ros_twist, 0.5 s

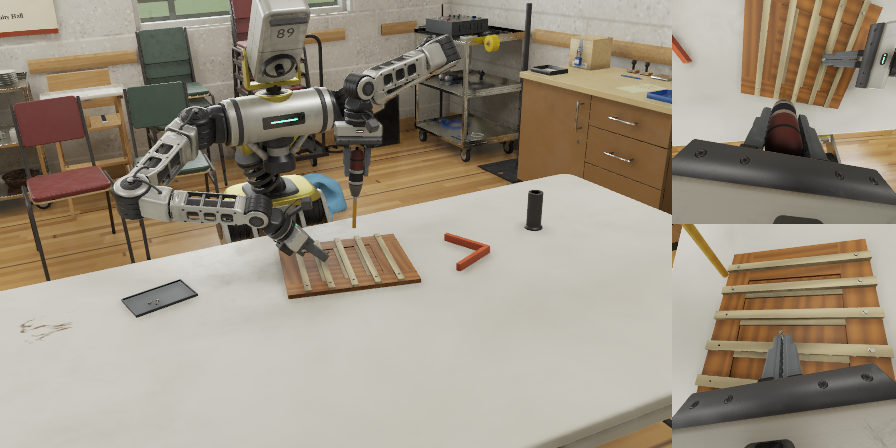R 390 -20 35, 0 71 -70, 100 0 0, 2. L 325 108 210, 1 -9 -100, -26 -96 8, 36. Base. Camera 1743 -519 734, -85 34 -39, 39 92 -5

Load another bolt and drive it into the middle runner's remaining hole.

right_twist: {linear: {x: 0.024, y: -0.041, z: 0.084}, angular: {x: 0.00, y: 0.00, z: 0.00}}
right_gripper: {position: 0.000}
left_twist: {linear: {x: 0.147, y: -0.060, z: 0.033}, angular: {x: -0.96, y: 0.02, z: -0.01}}
left_gripper: {position: 0.000}
cmd_vel: {linear: {x: 0.000, y: 0.000}, angular: {z: 0.000}}
